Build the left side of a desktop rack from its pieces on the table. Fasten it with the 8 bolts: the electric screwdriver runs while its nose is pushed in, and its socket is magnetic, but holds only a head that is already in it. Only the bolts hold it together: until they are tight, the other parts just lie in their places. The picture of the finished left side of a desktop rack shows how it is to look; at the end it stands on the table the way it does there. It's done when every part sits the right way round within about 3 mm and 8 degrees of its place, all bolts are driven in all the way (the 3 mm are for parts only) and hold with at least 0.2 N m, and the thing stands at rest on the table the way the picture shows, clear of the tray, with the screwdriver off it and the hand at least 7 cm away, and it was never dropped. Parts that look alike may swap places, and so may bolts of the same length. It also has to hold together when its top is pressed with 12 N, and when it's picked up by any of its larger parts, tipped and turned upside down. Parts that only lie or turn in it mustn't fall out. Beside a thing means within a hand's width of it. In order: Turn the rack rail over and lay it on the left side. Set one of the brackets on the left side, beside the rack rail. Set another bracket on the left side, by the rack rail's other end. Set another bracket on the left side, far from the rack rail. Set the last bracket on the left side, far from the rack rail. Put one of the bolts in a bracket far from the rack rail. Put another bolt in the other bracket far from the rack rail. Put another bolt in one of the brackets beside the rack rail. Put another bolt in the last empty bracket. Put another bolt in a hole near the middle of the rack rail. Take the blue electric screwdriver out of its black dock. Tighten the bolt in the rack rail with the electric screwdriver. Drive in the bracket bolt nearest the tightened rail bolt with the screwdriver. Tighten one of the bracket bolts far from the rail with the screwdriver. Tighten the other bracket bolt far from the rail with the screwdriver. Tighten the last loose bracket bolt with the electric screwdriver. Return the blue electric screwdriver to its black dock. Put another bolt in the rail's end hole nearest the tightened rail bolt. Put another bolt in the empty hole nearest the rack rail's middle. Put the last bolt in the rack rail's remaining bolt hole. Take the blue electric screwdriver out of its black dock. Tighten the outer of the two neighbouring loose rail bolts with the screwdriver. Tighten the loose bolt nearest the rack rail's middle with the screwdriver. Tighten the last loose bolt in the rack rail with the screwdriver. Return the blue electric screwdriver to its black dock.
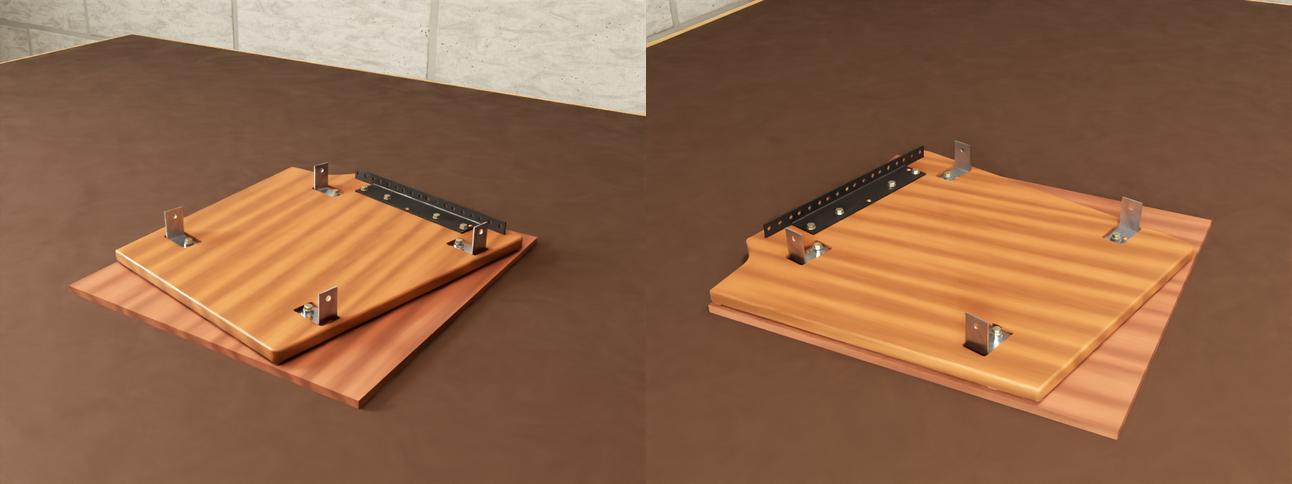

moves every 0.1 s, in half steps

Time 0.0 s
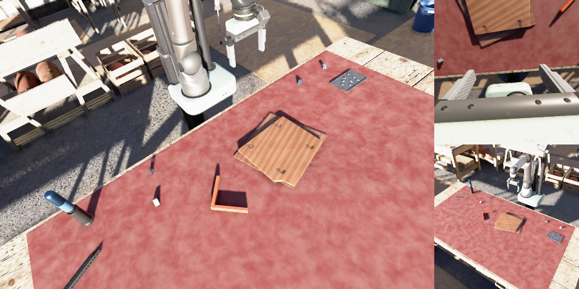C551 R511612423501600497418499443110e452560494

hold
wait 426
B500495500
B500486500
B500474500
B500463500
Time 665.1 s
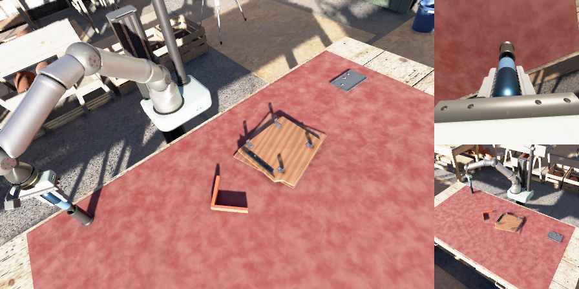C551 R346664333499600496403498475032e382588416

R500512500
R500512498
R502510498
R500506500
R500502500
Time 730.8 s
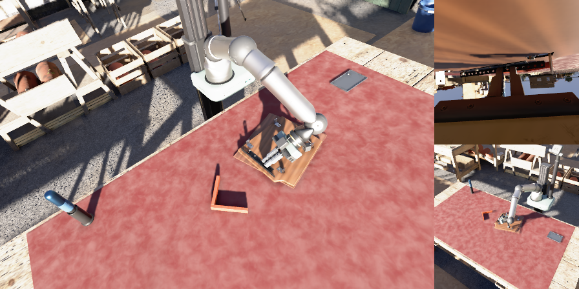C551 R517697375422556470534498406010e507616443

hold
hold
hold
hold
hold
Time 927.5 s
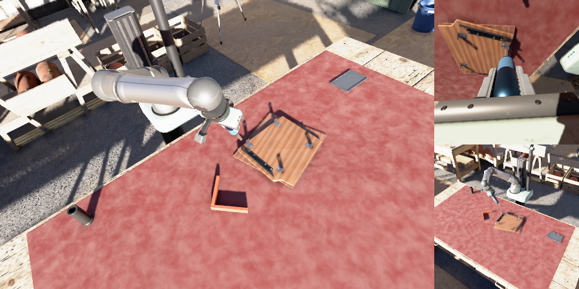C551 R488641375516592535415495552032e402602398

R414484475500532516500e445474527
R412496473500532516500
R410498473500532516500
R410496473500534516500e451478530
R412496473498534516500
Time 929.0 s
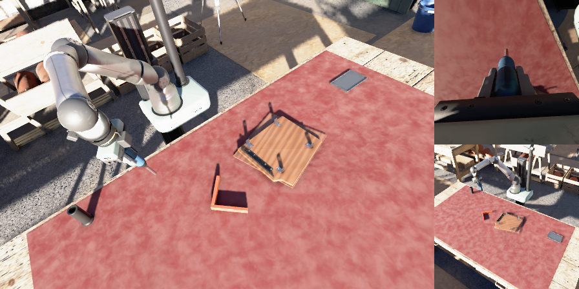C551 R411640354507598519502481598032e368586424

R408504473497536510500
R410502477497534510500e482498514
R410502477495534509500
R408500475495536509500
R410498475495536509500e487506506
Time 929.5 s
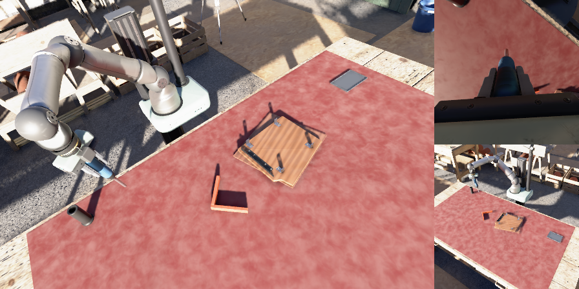C551 R386641347503599513537486592032e364586428

R410496473495536507500
R408496471495536507500
R410494473493536507500e487514494
R408496475493534507500
R406496478493534505500
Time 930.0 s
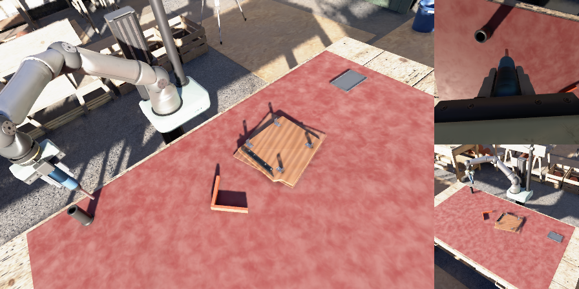C551 R360640341501600507566494575032e360590427

R417496478495534505500
R427496481495530505500e488520485
R445496483494522503500
R462498489496514502500
R479498495498508502500
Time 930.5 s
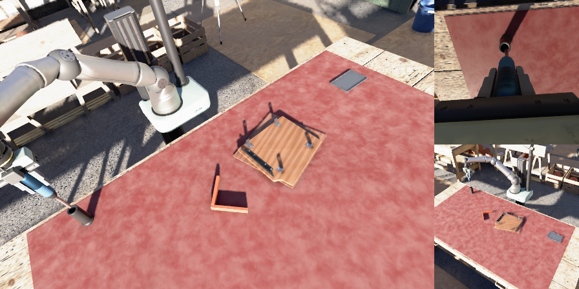C551 R345639336500600503581499558032e358594424

R490498497
R494498499500502500500
hold
hold
hold
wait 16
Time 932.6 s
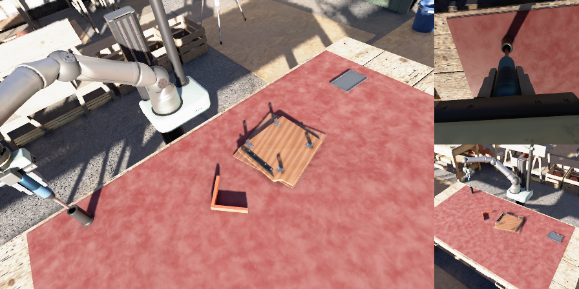C551 R343640336500600503582499557032e358595423

R500510502
R500528502
R500544500
R502556500
R502562502e481512506
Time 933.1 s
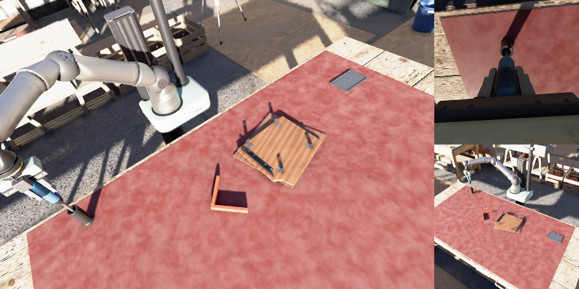C551 R344651336499600503582499557032e355595425

R502560502
R500548500
R500530500
R498516500
R500508498
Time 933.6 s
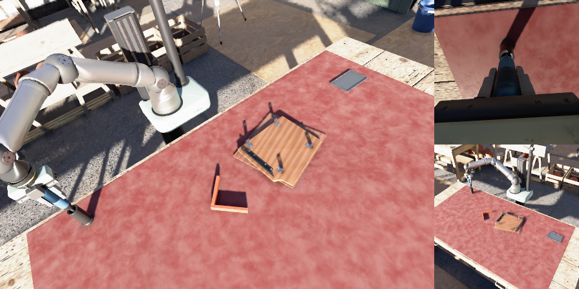C551 R344661336500600503582499557032e352598425

R500504500
hold
R500498500
hold
hold
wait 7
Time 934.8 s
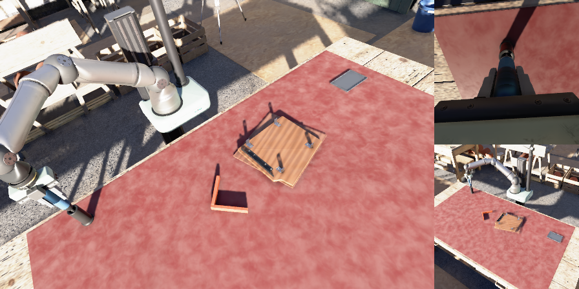C551 R344662336500600503582499557032e352598425

R500502500
R500508500
R500514500
R498514502
R498514500
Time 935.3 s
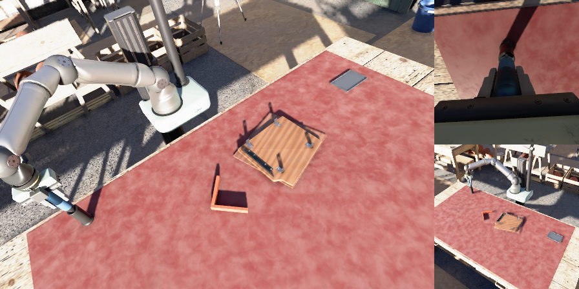C551 R343665336500600503582499557032e352599425

R500512500
R502510500e492506499
R500506502
hold
hold
hold
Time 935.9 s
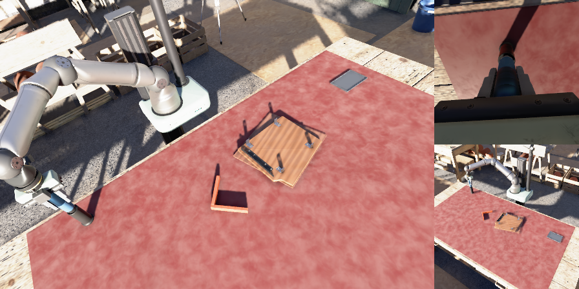C551 R344667336500600502582499557032e350599425

hold
hold
hold
R500502500500500500518
hold
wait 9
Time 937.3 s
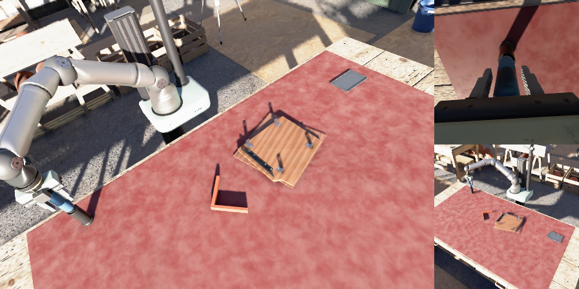C551 R344667336500600502582499557050e350600425

R500488500
R502468498
R504444498
R504424498
R502416500e518488496
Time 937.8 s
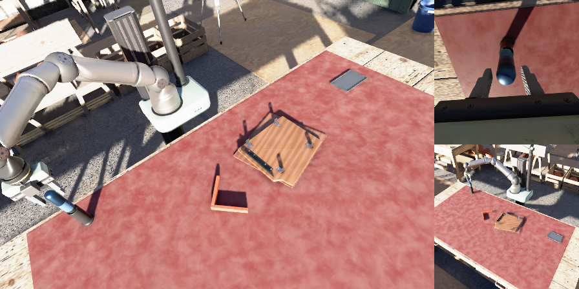C551 R344653336500600502582499557050e354596425

R500420500
R496436502
R498456502
R498478500
R498490498
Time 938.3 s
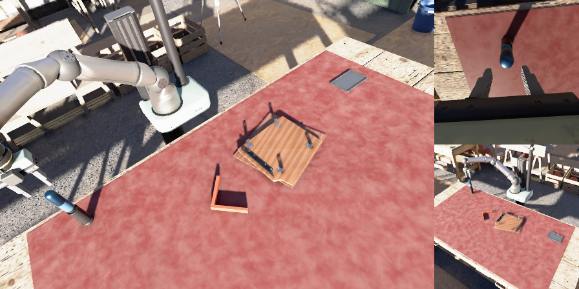C551 R344640336500600502582499557050e357595424

R498494500
hold
hold
hold
hold
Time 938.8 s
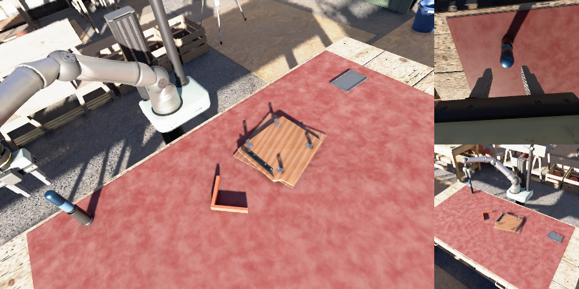C551 R344640336500600502582499557050e358595423

hold
hold
hold
hold
hold
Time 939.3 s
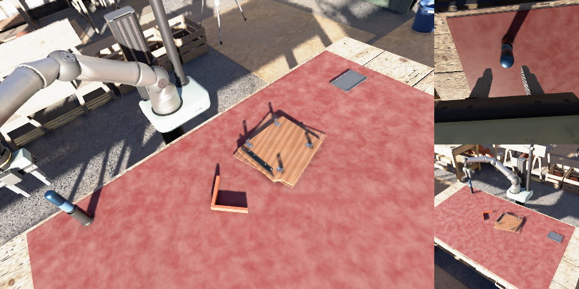C551 R344640336500600502582499557050e358595423

done
